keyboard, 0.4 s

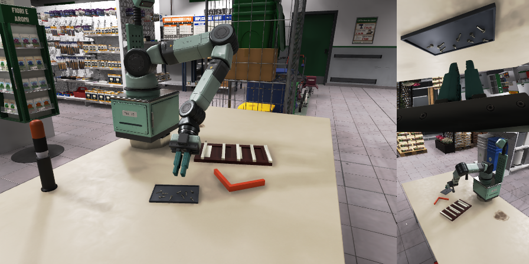R -58 377 731, -17 65 -74, 98 0 -22, 13. Camera 450, 0 32 95, 100 0 0

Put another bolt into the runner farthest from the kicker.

> a21 f25 s31
